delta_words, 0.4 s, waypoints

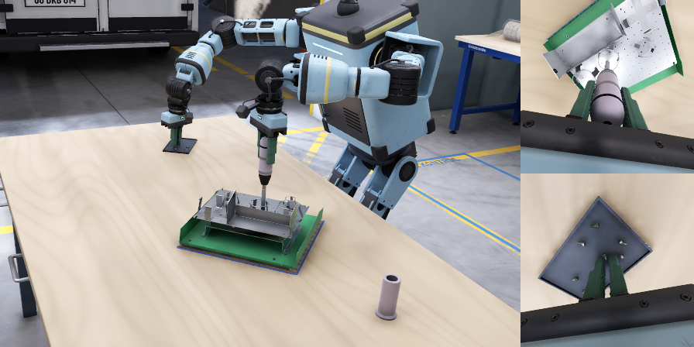R -264 768 2061, -5 100 4, -66 0 -75, 8. L 49 549 1412, 2 100 0, -46 0 89, 36. Base. Camera 1546, 2 39 92, 100 -6 0

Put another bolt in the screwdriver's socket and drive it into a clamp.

R right 1 down 1 near 1 tipaway 0 close 4 L down 2 close 36 B500500500
